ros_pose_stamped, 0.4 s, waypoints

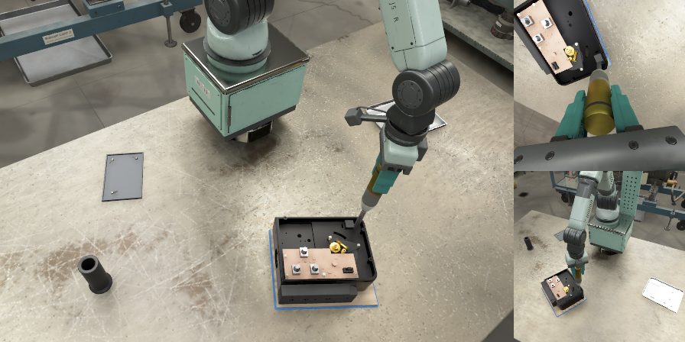R 468 1 239, 6 -1 -100, -70 71 -5, 33. Camera 662 -489 829, -46 40 -80, 57 82 8
pose: {position: {x: 0.4676, y: 0.0011, z: 0.2389}, orientation: {x: -0.381, y: 0.924, z: -0.018, w: 0.024}}
gripper: {position: 0.0332}

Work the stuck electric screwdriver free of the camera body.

pose: {position: {x: 0.4721, y: -0.0026, z: 0.2290}, orientation: {x: -0.381, y: 0.925, z: 0.000, w: 0.018}}
gripper: {position: 0.0000}
